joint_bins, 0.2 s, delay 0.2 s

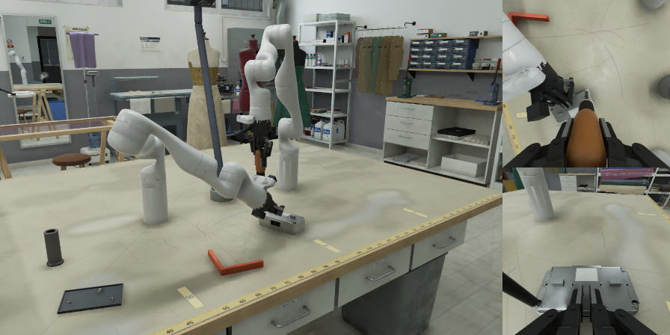R joints -27 74 -62 110 9 26 90, 399 -18 73, -25 78 -58, 95 30 0, 8. L joints 63 22 12 91 -4 67 -132, 326 -34 246, 2 0 -100, -99 14 -2, 36. Camera 1424 -866 599, -78 56 -27, 58 81 0

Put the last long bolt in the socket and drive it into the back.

128 128 128 128 128 128 128 27 128 128 128 128 128 128 128 59
